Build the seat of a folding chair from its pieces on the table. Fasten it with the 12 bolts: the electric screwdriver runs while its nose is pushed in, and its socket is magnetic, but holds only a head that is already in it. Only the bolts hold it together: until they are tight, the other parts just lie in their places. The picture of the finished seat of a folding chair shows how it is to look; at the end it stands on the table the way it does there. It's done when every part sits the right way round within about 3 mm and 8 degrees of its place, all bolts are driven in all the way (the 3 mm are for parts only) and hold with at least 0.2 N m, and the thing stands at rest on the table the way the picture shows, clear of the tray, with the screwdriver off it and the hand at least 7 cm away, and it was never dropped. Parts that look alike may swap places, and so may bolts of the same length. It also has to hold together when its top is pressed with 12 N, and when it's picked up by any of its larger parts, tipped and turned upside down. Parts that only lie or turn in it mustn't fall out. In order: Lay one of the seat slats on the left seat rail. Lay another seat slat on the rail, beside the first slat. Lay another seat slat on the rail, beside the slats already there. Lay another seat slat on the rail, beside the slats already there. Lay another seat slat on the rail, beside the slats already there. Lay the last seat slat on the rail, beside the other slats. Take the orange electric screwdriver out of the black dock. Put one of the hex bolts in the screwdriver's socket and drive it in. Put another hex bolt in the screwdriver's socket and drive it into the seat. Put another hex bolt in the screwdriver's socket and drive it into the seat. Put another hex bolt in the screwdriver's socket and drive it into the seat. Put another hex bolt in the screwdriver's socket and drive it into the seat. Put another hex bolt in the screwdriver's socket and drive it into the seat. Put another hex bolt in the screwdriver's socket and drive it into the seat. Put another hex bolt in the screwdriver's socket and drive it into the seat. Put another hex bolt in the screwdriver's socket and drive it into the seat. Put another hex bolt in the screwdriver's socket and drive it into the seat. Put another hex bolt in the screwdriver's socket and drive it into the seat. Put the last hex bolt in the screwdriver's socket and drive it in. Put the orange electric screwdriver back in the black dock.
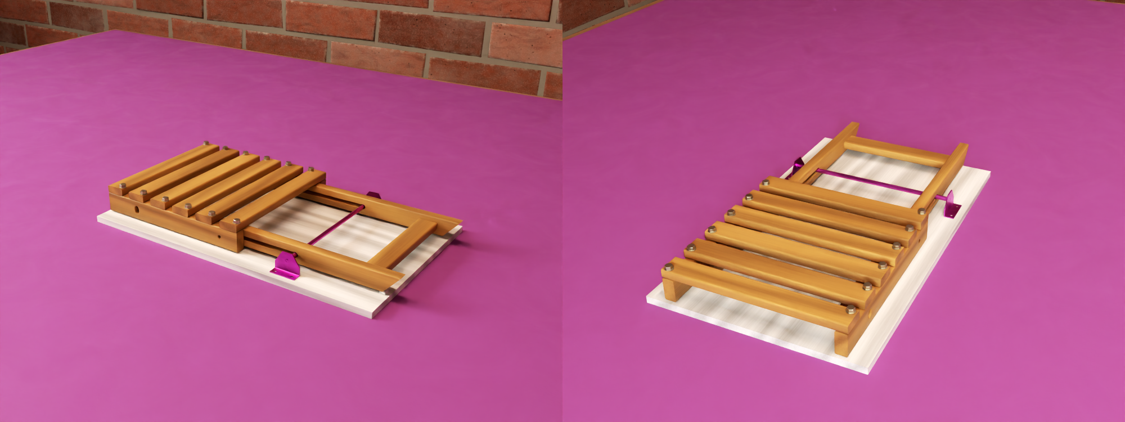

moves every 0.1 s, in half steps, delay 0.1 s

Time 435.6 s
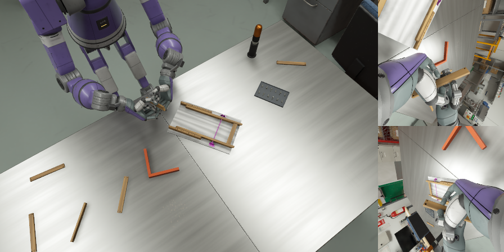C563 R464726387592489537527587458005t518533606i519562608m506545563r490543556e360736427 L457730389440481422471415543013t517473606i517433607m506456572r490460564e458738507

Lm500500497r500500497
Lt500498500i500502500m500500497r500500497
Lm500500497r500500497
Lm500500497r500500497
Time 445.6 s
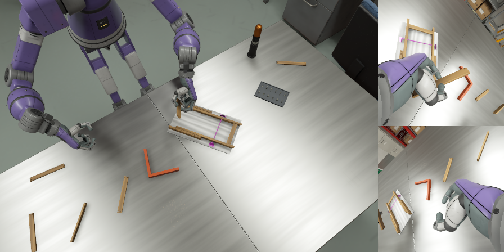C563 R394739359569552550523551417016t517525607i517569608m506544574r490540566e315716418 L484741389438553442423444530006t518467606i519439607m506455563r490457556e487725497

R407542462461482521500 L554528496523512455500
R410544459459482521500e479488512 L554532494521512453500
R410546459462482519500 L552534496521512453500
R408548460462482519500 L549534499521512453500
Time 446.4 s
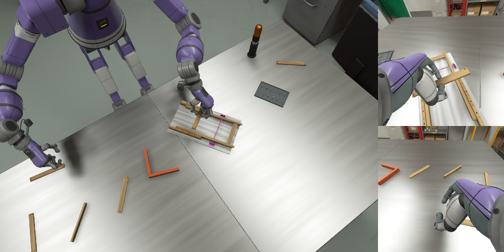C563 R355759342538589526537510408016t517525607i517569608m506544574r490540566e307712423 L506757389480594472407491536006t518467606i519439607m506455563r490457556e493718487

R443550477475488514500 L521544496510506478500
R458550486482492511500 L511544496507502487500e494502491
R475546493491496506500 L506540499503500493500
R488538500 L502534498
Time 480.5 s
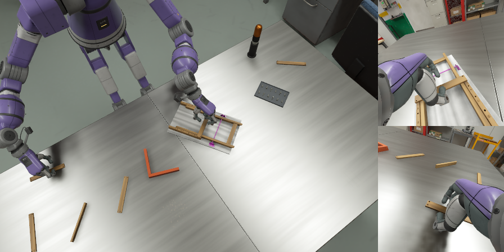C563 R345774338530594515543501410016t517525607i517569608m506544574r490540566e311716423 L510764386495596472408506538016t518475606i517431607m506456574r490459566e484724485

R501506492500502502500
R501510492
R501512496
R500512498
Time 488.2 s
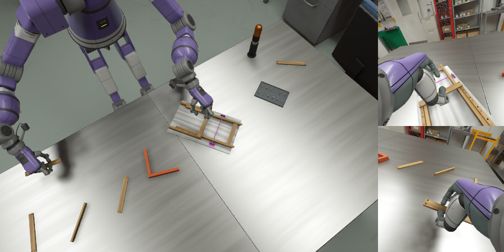C563 R351758339532593521538508408006t518532606i518562608m506545563r490543556e306710421 L504751388494589454417521551016t518475606i517431607m506456574r490459566e487725500

R587440535533516496500 L475454516465530491500e518488568
R593442534538518495500 L474452518465530489500t499500500
R594444532538520495500 L474454518465530489500t499501500
R594442530537520497500 L474454518465530489500
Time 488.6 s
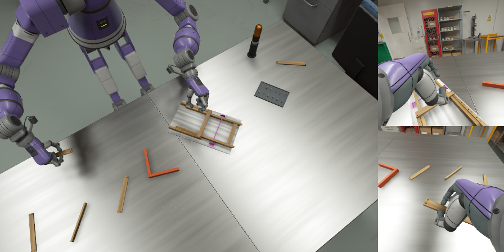C563 R370746346537585538527529408006t518532606i518562608m506545563r490543556e309707414 L499740391488576436431541560017t517476606i517430607m506456574r490459566e490722513

R590446531535518497500 L475454516465530491500i500499500
R591446538536518495500 L477454516465530491500
R589448543538518495500 L477456516465530489500
R593446546538518495500 L475456516465530489500
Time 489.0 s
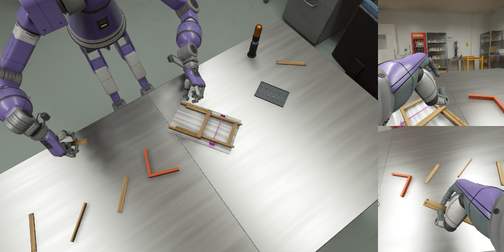C563 R391733355547570554515554417006t518532606i518562608m506545563r490543556e317707404 L493729394477557421450562560019t517477606i517429607m506456574r490459566e491720521

R592452542535518497500 L477460514465530491500
R594458540537518497500 L477462514465530491500
R598464541540520495500 L477460516465530489500
R602468544540520495500 L475460514465530489500
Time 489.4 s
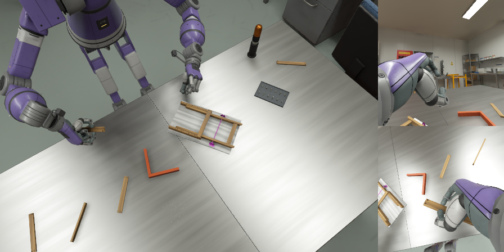C563 R409724363555556562507571430006t518532606i518562608m506545563r490543556e330709397 L488721397465541416464577553019t517477606i517429607m506456574r490459566e491719523

R601470548540520495500e573514479 L475462512465530489500
R601470546540520495500e567506480 L474466509465532489500
R598470539540520495500 L475464512465530489500
R601470537540520495500 L475464512467530492500
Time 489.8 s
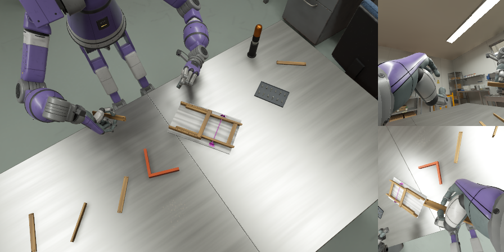C563 R430717372566536566501587451006t518532606i518562608m506545563r490543556e346711393 L482713399449524417481591538019t517477606i517429607m506456574r490459566e493719518

R598470541539520497500 L476466510467530492500
R595472547539520497500 L476464508467530490500
R595472547540520495500t500509496 L472462507465530489500
R588474541536520495500 L469466502469528490500
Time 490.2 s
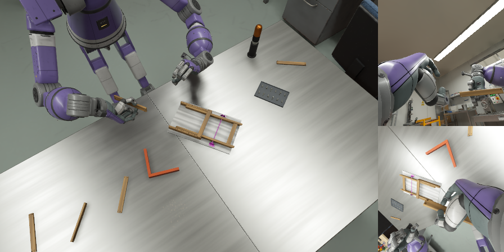C563 R451710381576516563498597478006t518532606i518562608m506545563r490543556e362714393 L477704402434509425493598518019t517477606i517429607m506456574r490459566e494719509

R573478534529516497500i502491496 L467472494475522493500
R552484528523512498500 L462480485483516495500
R533488519515508499500 L459486478489510496500
R518494512509504498500t501509496 L462492476
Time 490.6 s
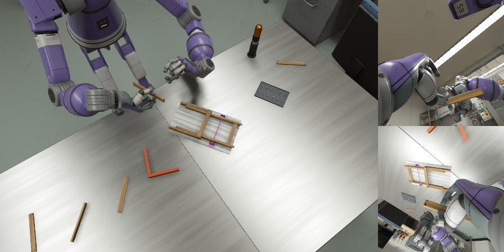C563 R465705387582502557499600497006t517533606i519561608m506545563r490543556e371716396 L469699401424501435500600501019t517477606i517429607m506456574r490459566e493720499

R507498503502502498500 L470498478
L481502484500500500500
L489500492
L496500497
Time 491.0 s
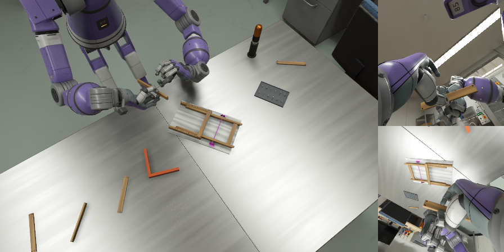C563 R467705388583501556500600499006t517533607i519561608m506545563r490543556e372716396 L463698397423500436500600500019t517477606i517429607m506456574r490459566e491721496

hold
L500500500
hold
Rt502509496
hold
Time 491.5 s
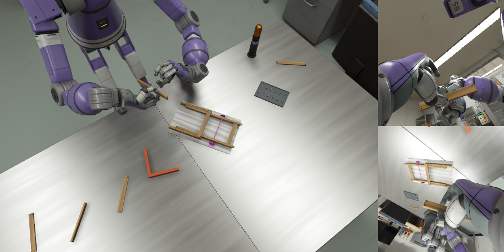C563 R467705388583501556500600499006t517532607i519561608m506545563r490543556e372716396 L463698397423500436500600500019t517477606i517429607m506456574r490459566e491721496

hold
hold
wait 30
L498502498
L497510493
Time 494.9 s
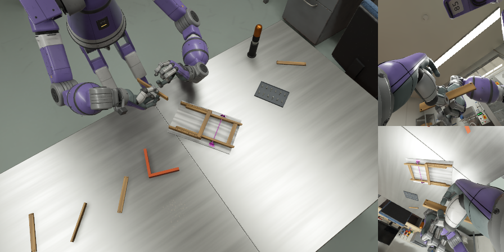C563 R467705388583501556500600499006t518532607i519561608m506545563r490543556e372716396 L463698397423500436500600500019t517477606i517429607m506456574r490459566e491721496

L494520487498502498500
L493530482496504497500
L490532480
L486524479498502498500
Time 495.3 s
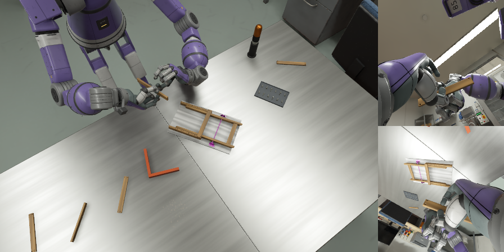C563 R467705388583501556500600499006t518532607i519561608m506545563r490543556e372716396 L462704393422500437501600498019t517477606i517429607m506456574r490459566e489722491

L483510483
L484504487
L488504490
hold
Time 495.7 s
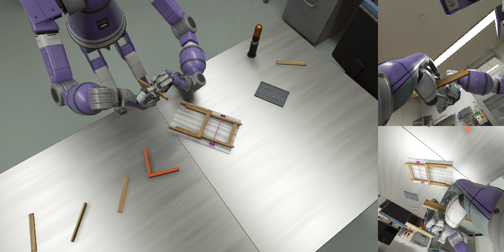C563 R467705388583501556500600499006t518532607i519561608m506545563r490543556e372716396 L458705390422500438502600498019t517477606i517429607m506456574r490459566e487723488

L496500497
hold
Lt501495500i500505500
hold
Lt500499500i499500500
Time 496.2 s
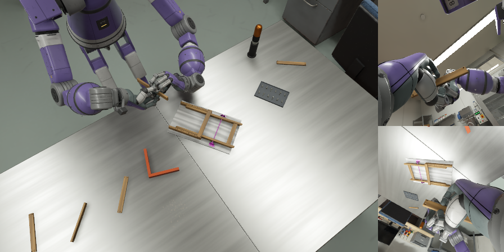C563 R467705388583501556500600499006t518532607i519561608m506545563r490543556e372716396 L458705390422500438502600498015t517474606i517432607m506456574r490459566e487723488

Lt500498499i500501499m500500499r500500499
Lt500498499i500502499m500500497r500500497
hold
Lt500498500i500503500m500500497r500500497
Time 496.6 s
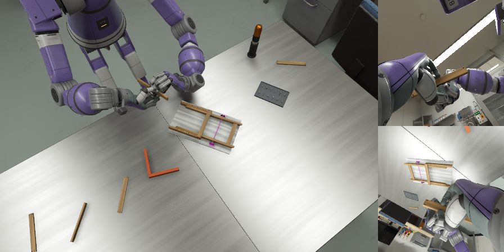C563 R467705388583501556500600499006t518532607i519561608m506545563r490543556e372716396 L458705390422500438502600498011t517471605i518434607m506456572r490459563e487723488

Lt500498500m500500497r500500497
Li500502500m500500497
Lt500498500i500502500m500500497r500499497
Lt500498500i500502500m500500497
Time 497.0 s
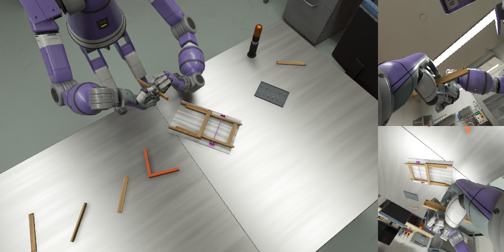C563 R467705388583501556500600499006t518533607i519561608m506545563r490543556e372716396 L458705390422500438502600498008t517469605i518436607m506456568r490459560e487723488

Li500503500
Lt500498499
hold
Lt501497500i501503499
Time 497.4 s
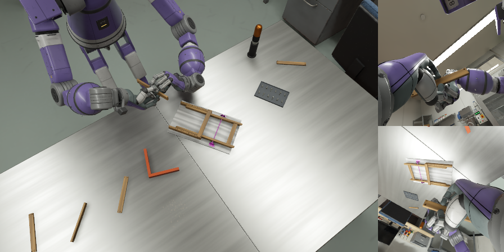C563 R467705388583501556500600499006t517533607i519561608m506545563r490543556e372716396 L458705390422500438502600498006t517468605i518438608m506456566r490458559e487723488

hold
hold
Lt500498499i500504498
L500500500
hold
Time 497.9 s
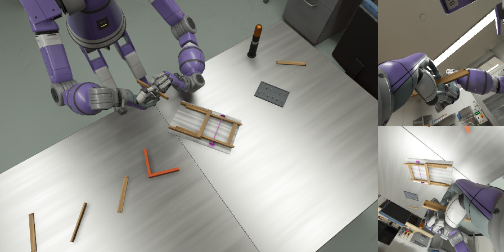C563 R467705388583501556500600499006t517533607i519561608m506545563r490543556e372716396 L458705390422500438502600498005t518467606i518438608m506456566r490458559e487723488

hold
Rt502509496
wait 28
Rt503509496
hold
hold
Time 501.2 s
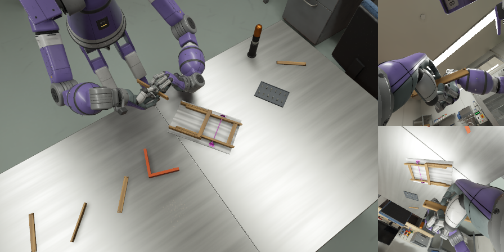C563 R467705388583501556500600499005t518533607i519561608m506545563r490543556e372716396 L458705390422500438502600498005t517467606i518438608m506456566r490458559e487723488

Ri501492495
hold
hold
Rt502509496
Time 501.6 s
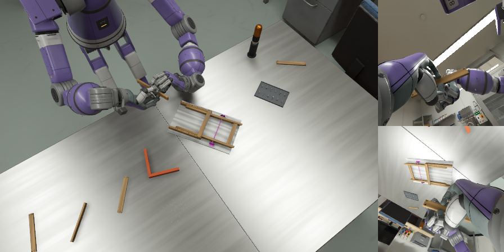C563 R467705388583501556500600499005t518533607i519562608m506545563r490543556e372716396 L458705390422500438502600498005t517467606i518438608m506456566r490458559e487723488

hold
hold
Lt500498500
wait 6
Lt500497499i501505498
Lt500494498i501507497m500499499r500499499
Rt501507497i500493497 Lt501493497i502509496m500499498r500499498
Rt500503499i500497499
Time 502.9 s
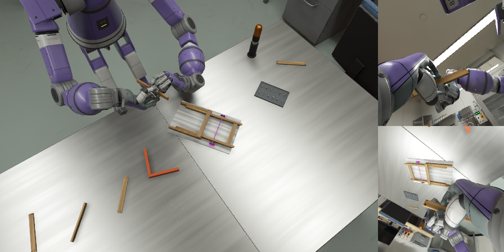C563 R467705388583501556500600499006t518533607i518562608m506545563r490543556e372716396 L458705390422500438502600498005t518467606i518438608m506455565r490457557e487723488

Rt500499500i500501500 Lt501492497m500500498
Lt500492497r500500499
Rt500498500i500502500
hold
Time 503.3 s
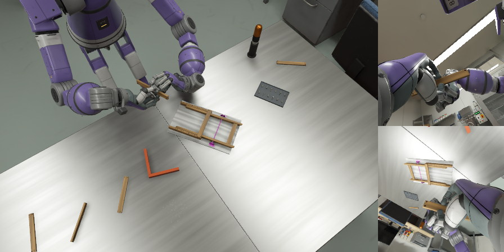C563 R467705388583501556500600499007t518532607i518563608m506545563r490543556e372716396 L458705390422500437502600498005t517467607i519439608m506455563r490457556e487723488

R498500500t500498500 Lt501492496
R494500497t500496501i500504500
R487502491t500498500i500502500
R475502483t500496500i500504499m500499504r500499503 Lt501491495
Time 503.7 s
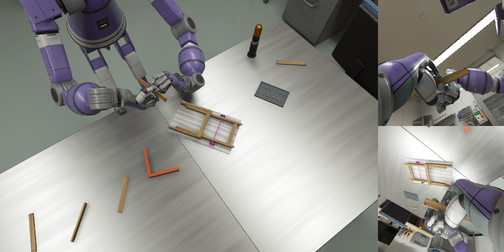C563 R465705387583501556500600499012t518528607i518566608m506545563r490543556e371716396 L458705390422500438502600498004t517467607i519440607m506455563r490457556e487723488

R460502474t499497499m500500506r500499505
R444504465498502500500i499502500m500500506r500499505 L502500500502498500500
R432508461494502497500m500500506r500499505 L504502501504496501500
R426514461485504491500m500499505r500499505 L510508502507490503500t502491495
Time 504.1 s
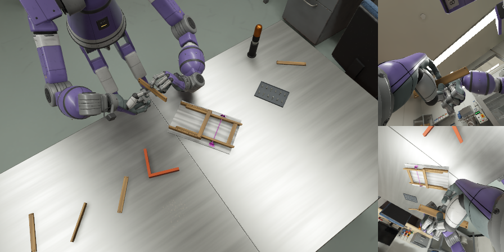C563 R453706380584501555501600496016t517525606i517569608m506544571r490541563e362716395 L459706390423501436502600500004t517467607i519440607m506455563r490457556e487723489

R425522467475508483500 L518516501515484505500
R424532473464514477500m500500502 L526526505525474509500i500506498
R426538480454520473500 L531532506532464512500
R430546481448524472500 L535538507538458513500
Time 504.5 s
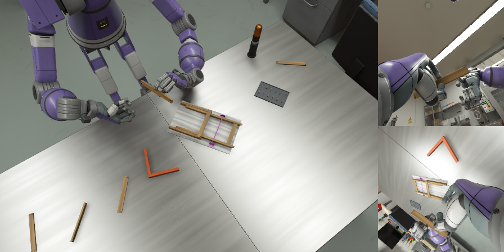C563 R438713374589501545515594468016t517525606i517569608m506544574r490541566e344722404 L465712390437510423493598518004t517467607i518440607m506455563r490457556e487725499

R429554478446526473500e422544611 L540542504542456514500
R428564470445530477500 L544544502542454514500
R430570462448534482500 L545544500542452514500t501491494
R433574457453536491500 L543544500542452514500
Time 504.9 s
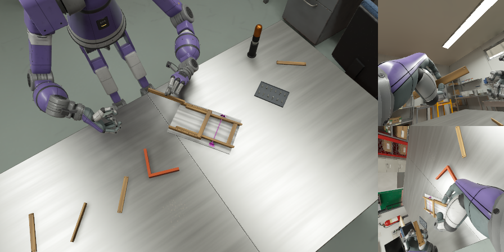C563 R425724368596501528518575436016t517525606i517569608m506544574r490541566e330730427 L473720390459528413477589539004t517467607i518440607m506455563r490457556e483727513

R436576453458540498500 L541544500542452514500
R436576449466544510500 L543546500544452514500
R439574448474546519500 L543550498544454514500i501505498
R445562449482546529500 L542554496542454514500e459524480
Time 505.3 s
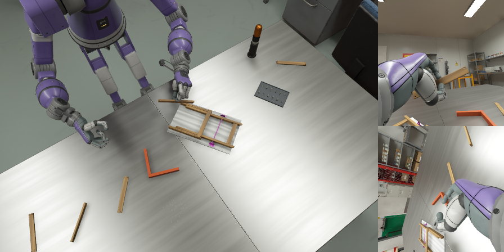C563 R411739357599511498493555417016t517525606i517569608m506544574r490541566e329733444 L483731390483552416453571553004t517467607i518440607m506455563r490457556e475731517

R448554453491546537500 L542558494542452514500
R456542461500544545500 L542558494542452514500
R463536469507544550500e557516501 L542560492544452514500
R470526476512542553500e540508473 L546560492544454513500
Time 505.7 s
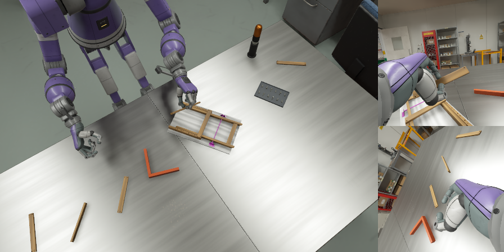C563 R400751347584543466448542426016t517525606i517569608m506544574r490541566e340738449 L493745389503577436427546551004t517467607i518440607m506455563r490457556e466736508

R475518479516540556500e534504451 L546560492544454513500e481502419
R479512484520538557500e541502434 L542560494541458512500e500494425
R482508486522536557500 L535558497533464510500e512488437
R485504491526532556500 L524558501525474509500e518488459
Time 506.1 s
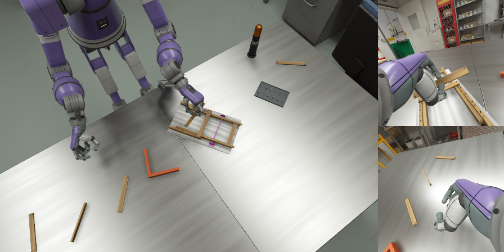C563 R394754344554572457421527445016t517525606i517569608m506544574r490541566e347738438 L501757389511590458413529540004t517467607i518440607m506455563r490457556e464736494

R491500494526530554500 L514554503517482505500t501490494e521490475
R494498497525526550500 L508548501i500505499
R496498499521520541500 L504538501
R498496502515514527500 L500522500500500500500i501505499
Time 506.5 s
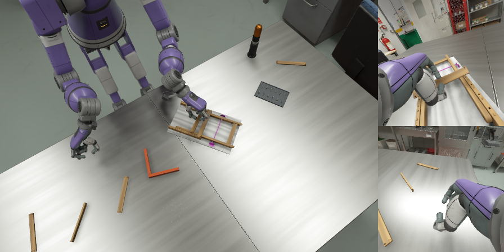C563 R390754344517592465407503464016t517525606i517569608m506544574r490541566e359736425 L503768390512593466409524534004t517467606i518440607m506455563r490457556e467734491

R498498502509508516500 L500516500
R500498500505504507500 Lt502491494
hold
hold
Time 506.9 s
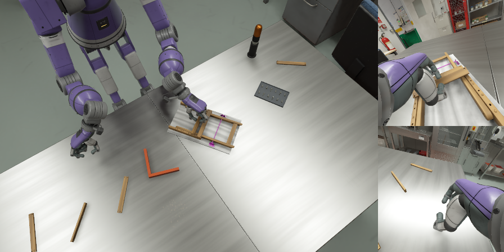C563 R390754344511594468406500466016t517525606i517569608m506544574r490541566e362735422 L503769390512593466409524534004t518467606i518439608m506455563r490457556e466735490

L500500500
Lt501491495
hold
Lt501492496i501505498
Lt501493496i500504498
hold
